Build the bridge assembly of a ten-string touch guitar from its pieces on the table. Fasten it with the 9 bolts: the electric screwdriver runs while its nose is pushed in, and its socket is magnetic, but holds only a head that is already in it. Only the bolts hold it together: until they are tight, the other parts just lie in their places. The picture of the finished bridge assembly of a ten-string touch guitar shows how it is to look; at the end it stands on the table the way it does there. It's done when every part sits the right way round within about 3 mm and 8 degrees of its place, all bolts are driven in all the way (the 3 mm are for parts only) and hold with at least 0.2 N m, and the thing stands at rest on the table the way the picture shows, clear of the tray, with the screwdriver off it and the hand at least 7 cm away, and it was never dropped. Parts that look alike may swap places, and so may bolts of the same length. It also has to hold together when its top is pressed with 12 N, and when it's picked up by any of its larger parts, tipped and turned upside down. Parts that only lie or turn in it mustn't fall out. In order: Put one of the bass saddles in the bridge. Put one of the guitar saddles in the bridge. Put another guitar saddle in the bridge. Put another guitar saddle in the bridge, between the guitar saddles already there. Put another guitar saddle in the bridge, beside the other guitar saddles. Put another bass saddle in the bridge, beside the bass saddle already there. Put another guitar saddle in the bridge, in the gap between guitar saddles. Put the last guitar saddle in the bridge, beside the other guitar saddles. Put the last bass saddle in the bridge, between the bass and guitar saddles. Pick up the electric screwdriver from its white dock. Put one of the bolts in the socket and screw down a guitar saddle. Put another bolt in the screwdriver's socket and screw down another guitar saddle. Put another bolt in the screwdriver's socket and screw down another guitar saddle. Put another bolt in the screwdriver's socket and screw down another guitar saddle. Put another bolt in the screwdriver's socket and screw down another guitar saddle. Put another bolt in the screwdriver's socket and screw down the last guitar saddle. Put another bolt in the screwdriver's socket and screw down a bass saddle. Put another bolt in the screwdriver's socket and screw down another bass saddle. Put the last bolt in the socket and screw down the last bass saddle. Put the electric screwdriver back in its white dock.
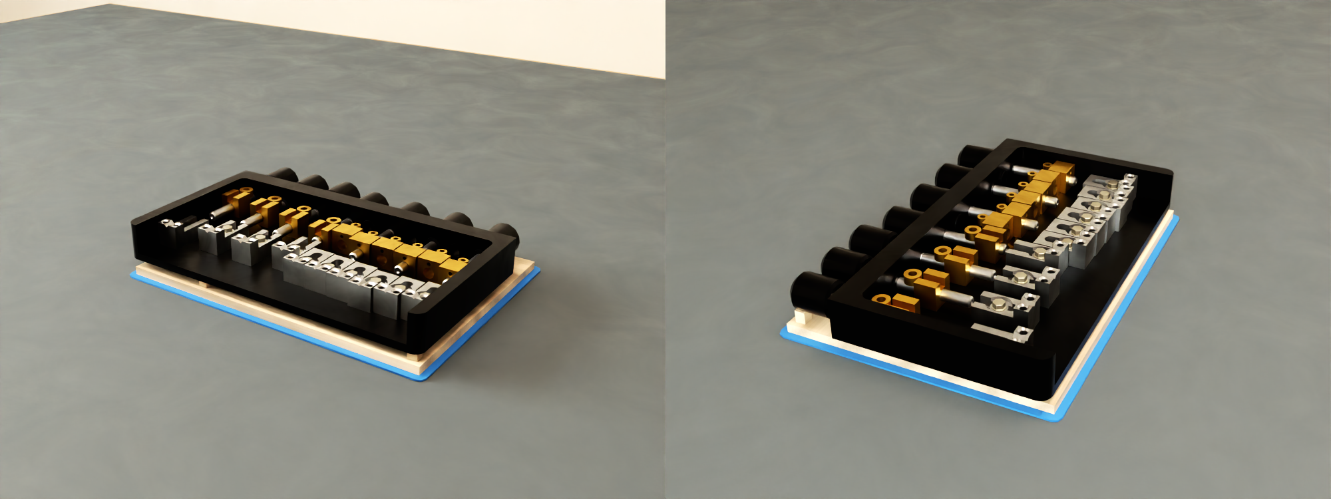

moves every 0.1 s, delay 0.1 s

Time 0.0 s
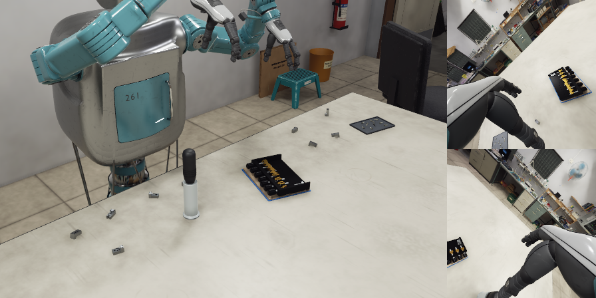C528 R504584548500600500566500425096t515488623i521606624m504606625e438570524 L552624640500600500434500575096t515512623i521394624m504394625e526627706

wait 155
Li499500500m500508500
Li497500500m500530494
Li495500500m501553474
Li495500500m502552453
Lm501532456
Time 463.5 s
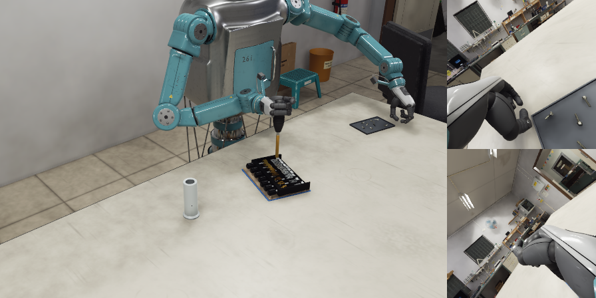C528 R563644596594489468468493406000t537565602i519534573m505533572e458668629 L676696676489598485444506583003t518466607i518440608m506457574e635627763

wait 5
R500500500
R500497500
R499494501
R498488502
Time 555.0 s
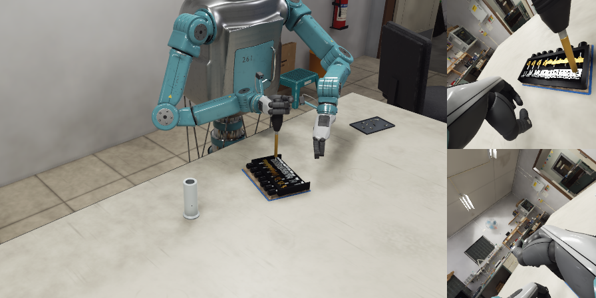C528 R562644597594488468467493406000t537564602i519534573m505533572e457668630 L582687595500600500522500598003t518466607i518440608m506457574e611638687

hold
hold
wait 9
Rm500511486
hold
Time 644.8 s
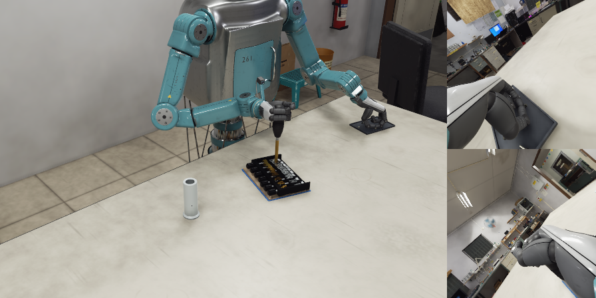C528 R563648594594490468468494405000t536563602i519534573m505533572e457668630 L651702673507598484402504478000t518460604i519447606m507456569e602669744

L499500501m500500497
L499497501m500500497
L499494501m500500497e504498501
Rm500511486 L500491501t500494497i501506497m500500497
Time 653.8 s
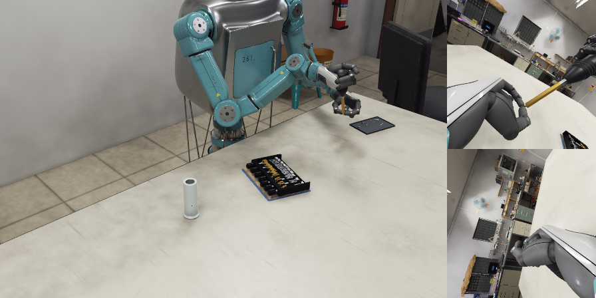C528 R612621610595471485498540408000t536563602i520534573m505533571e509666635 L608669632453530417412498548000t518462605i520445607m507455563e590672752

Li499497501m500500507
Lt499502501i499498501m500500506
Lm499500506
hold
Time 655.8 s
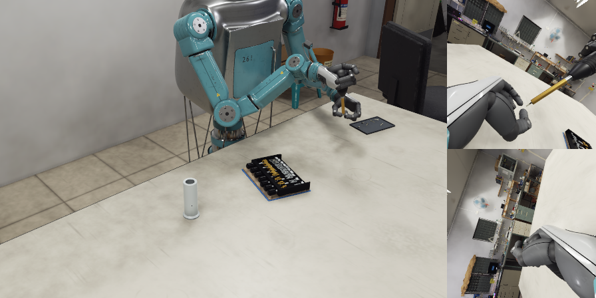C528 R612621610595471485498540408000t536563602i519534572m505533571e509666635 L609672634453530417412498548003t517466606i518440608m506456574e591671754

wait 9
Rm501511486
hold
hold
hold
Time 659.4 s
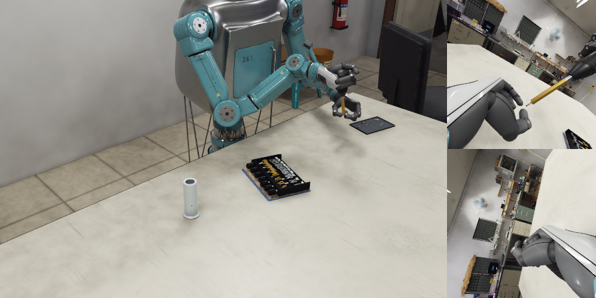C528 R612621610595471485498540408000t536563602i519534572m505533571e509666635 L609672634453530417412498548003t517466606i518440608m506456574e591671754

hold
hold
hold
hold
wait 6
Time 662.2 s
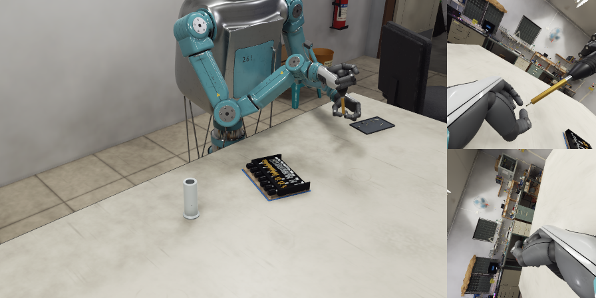C528 R612621610595471485498540408000t536563602i519534572m505533571e509666635 L609672634453530417412498548003t517466606i518440608m506456574e591671754

hold
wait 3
R500498499 L501502502
R497497498 L502505504
R484495492497502503500 L508507509504501498500
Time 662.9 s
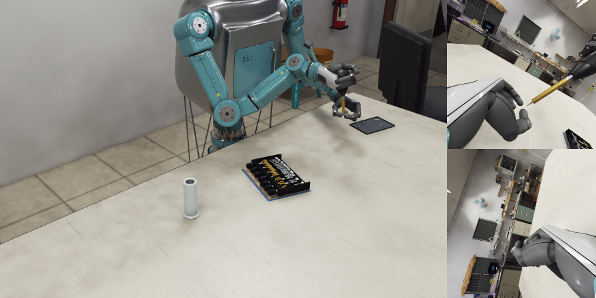C528 R612621610595471485498540408000t536563602i519534572m505533571e509666635 L609672634453530417412498548003t517466606i518440608m506456574e591671755

R470494485494504505500e480503485 L514507515508502496500e523488514
R459494480491506507500 L522504521512503493500
R454497479490507508500e464503479 L527503525516503491500
R453502480489507508500 L530501527518504490500
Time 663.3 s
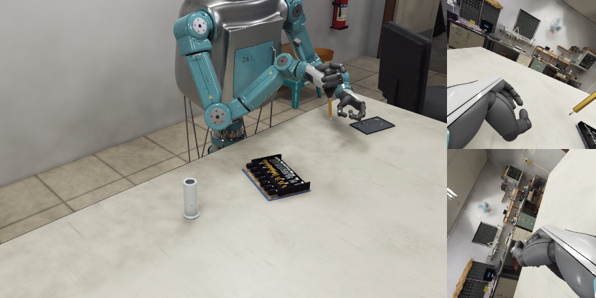C528 R598619603596477482489530405000t536563602i519534572m505533571e502668630 L616676642454544423414498551003t517466606i518440608m506456574e599666760

R453506480489507508500e454501484 L531501527519504489500
R454513480489507509500 L531501527519504489500
R455520481489507509500e446498492 L530502526518504489500
R460530484489507508500 L529506526518504489500
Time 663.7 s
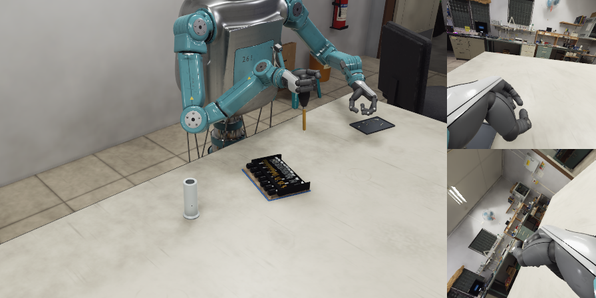C528 R578623595596485476477512403000t536563602i519534572m505533571e482668624 L629677654459570441416497555003t517466606i518440608m506456574e615654767

R467537487490506507500e453503517 L529511526518504489500
R477538491492505506500e467509532 L527516524518504489500
R485534494494504504500 L525520522518503489500
R493522498497503502500 L523525520518503488500
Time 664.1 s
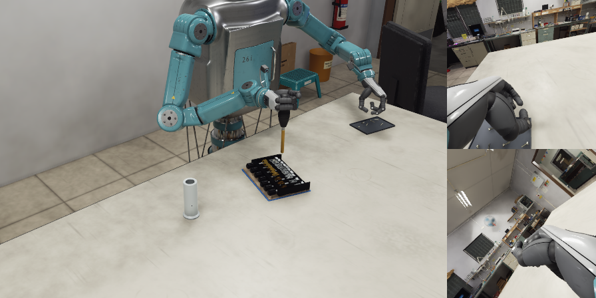C528 R565638590595490470469497405000t536563602i519534572m505533571e462669630 L642683666469588464419495559003t517466606i518440608m506456574e623643769

R498510500 L521528518517504488500
R500503500 L515524513514504490500
R500502500 L510518508510502493500
R500501500 L505511504506501496500
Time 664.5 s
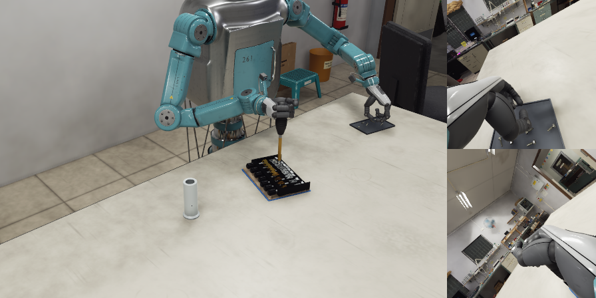C528 R564643589594490468468495406000t536563602i519534572m505533571e460670634 L650694673482597486421494561003t517466606i518440608m506456574e625642767

L501504502
hold
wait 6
R500500500
R499501501
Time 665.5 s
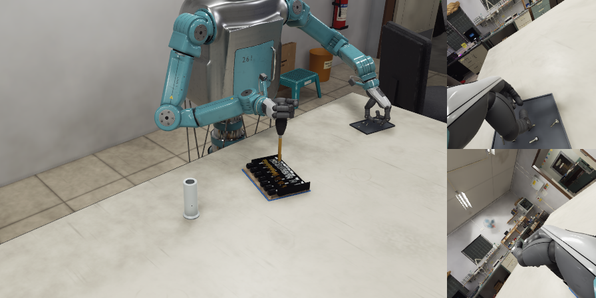C528 R564643589594490468467495406000t536563602i519534572m505533571e460670634 L651696674484598490421494562003t517466606i518440608m506456574e625643766

R499503502
R500503501
R500503500
hold
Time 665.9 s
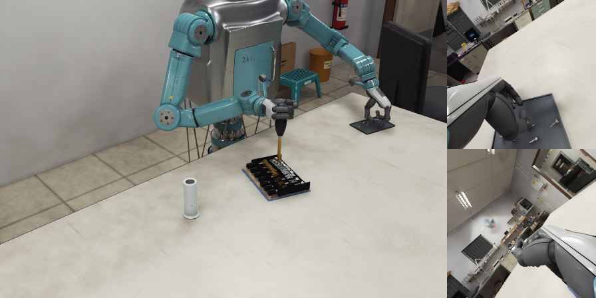C528 R564644590594490468468495406000t536563602i519534572m505533571e459670635 L651696674484598490421494562003t517466606i518440608m506456574e625643766

R500502500
hold
hold
hold
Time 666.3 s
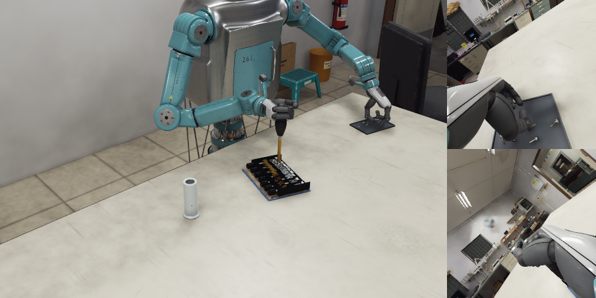C528 R564644590594491468468495406000t536563602i520534572m506533571e459670635 L651696674484598490421494562003t517466606i518440608m506456574e625643766

hold
hold
hold
hold
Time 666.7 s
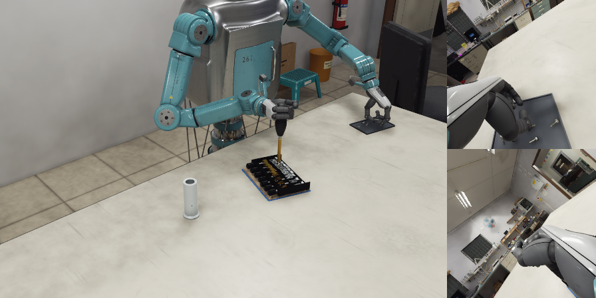C528 R564644590594491468468495406000t536563602i520534572m506533571e459670635 L651696674484598490421494562003t517466606i518440608m506456574e625643766

hold
R500501499
R499499499
R499497499
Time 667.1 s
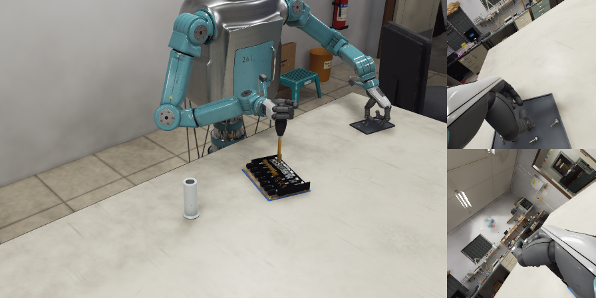C528 R564644589594491468468495406000t536563602i520534572m506533571e459670635 L651696674484598490421494562003t517466606i518440608m506456574e625643766

R500497500
R501499500
R500502500e500502507
R500503500
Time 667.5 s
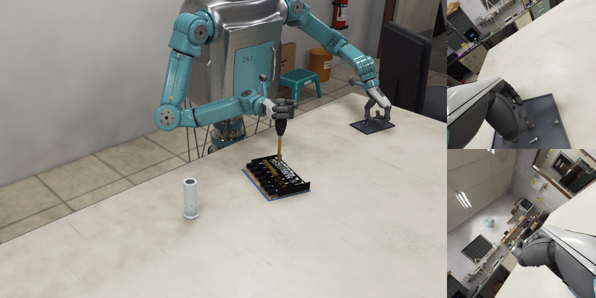C528 R564644589594490468468495406000t536563602i520534572m505533571e459670635 L651696674484598490421494562003t517466606i518440608m506456574e625643766

hold
R500500500
hold
hold
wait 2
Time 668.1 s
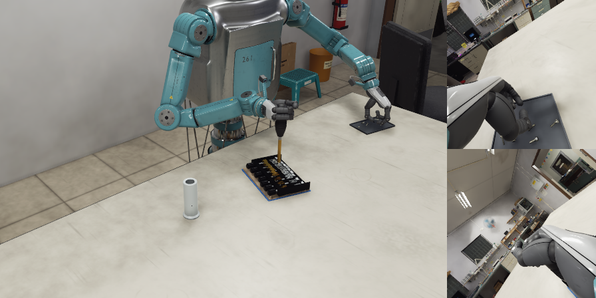C528 R564645589594490468467495406000t536563602i520534572m506533571e459671637 L651696674484598490421494562003t517466606i518440608m506456574e625643766

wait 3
R500501500
R500502500
R500502501
R499500503
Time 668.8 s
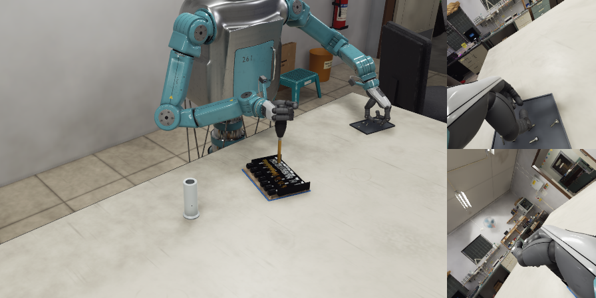C528 R564645589594490468468495406000t536563602i520534572m505533571e459671637 L651696674484598490421494562003t517466606i518440608m506456574e625643766

R499500503
R499501502 L500500500
R499502501
R500502501
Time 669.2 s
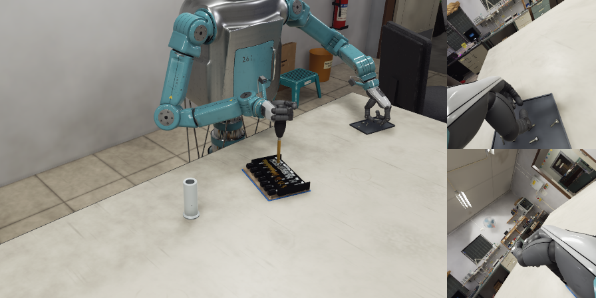C528 R563646590594490468467495406000t536563602i520534572m505533571e459671638 L651696674484598490421494562003t517466606i518440608m506456574e625643766

R501502500
hold
R500502500
hold
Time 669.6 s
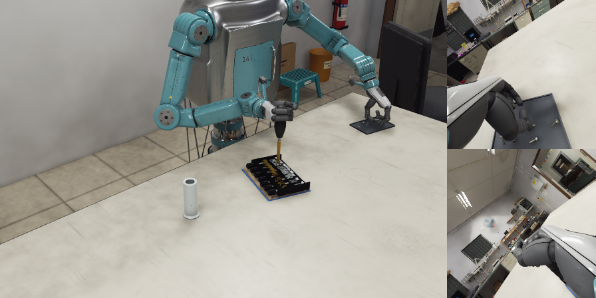C528 R564646590594491468468495406000t536563602i520534572m506533571e459671638 L651696674485598490421494562003t517466606i518440608m506456574e625643766

hold
hold
Ri502510483
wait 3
R500500500
R500499500i502510484
R500498500
hold
hold
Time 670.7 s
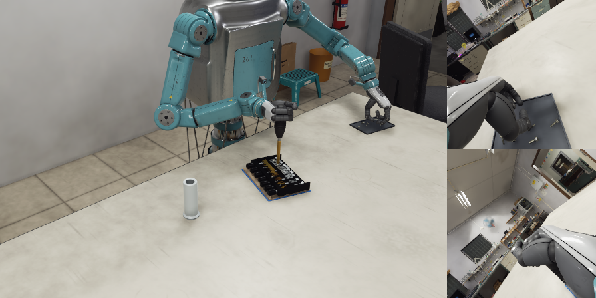C528 R564646590594491468468495406000t536563602i519534572m505533571e459671638 L651696674484598490421494562003t517466606i518440608m506456574e625643766

R500501499
R501502499
hold
hold
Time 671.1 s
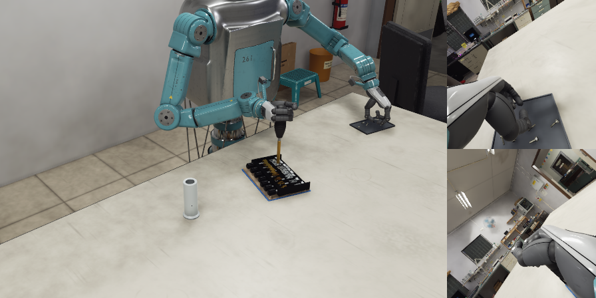C528 R564646590594490468467495406000t536563602i519534572m505533571e459671638 L651696674485598490421494562003t517466606i518440608m506456574e625643766

hold
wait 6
R500500500
R500498500
R500497501
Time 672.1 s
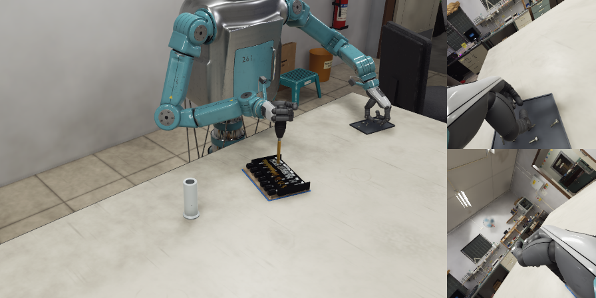C528 R564646590594491468468495406000t536563602i519534572m505533571e459671638 L651696674484598490421494562003t517466606i518440608m506456574e625643766

hold
R500499500
R500501499
R501502500
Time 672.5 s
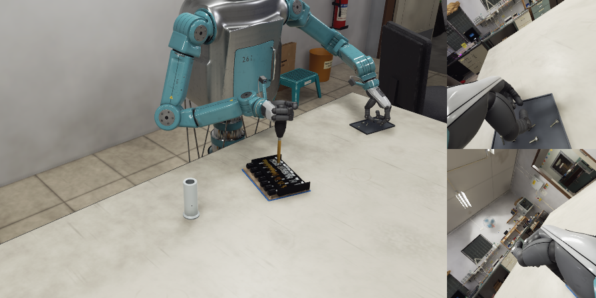C528 R564646590594490468468495406000t536563602i519534572m505533571e459671638 L651696674484598490421494562003t517466606i518440608m506456574e625643766

hold
R500501500
hold
hold
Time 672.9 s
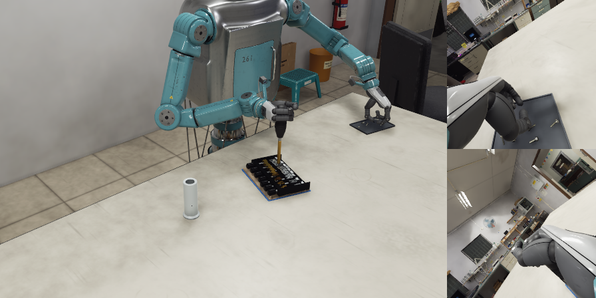C528 R564646590594491468468495406000t536563602i519534572m505533571e459671638 L651696674485598490421494562003t517466606i518440608m506456574e625643766

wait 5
R500500500
R500498500
R499497500
hold
R500499500i503510485
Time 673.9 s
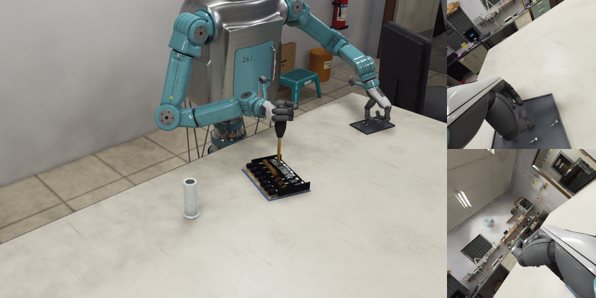C528 R564646590594491468467495406000t536563602i519534572m505533571e459671638 L651696674484598490421494562003t517466606i518440608m506456574e625643766

R500502499
R500502500
R500501500
hold
hold
